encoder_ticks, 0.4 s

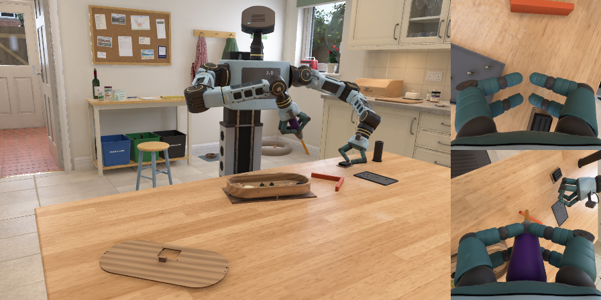R joints 70 31 -71 107 91 -74 -5, 410 37 956, -8 53 -85, 26 83 49, 4, tips 19 -10 107, 19 10 107, -19 12 107, -19 -12 107. L joints 13 76 -34 105 98 -59 52, 411 305 799, 10 -48 -87, -78 -58 23, 8, tips 19 12 109, 19 -12 109, -19 -11 109, -19 12 109. Torso joints 672. Base. Camera 1621 -702 1228, -91 32 -25, 33 94 2
2844,2403,1238,3269,3078,1209,1993,4,19,-10,107,19,10,107,-19,12,107,-19,-12,107,2191,2911,1662,3240,3164,1371,2635,8,19,12,109,19,-12,109,-19,-11,109,-19,12,109,672,0,0,2048

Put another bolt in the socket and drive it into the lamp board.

2908,2479,1236,3218,3100,1067,2055,0,19,0,99,19,-1,98,-19,-3,95,-19,2,95,2458,2719,1568,3034,2870,1123,3108,8,19,12,110,19,-13,109,-19,-12,109,-19,12,109,672,0,0,2048
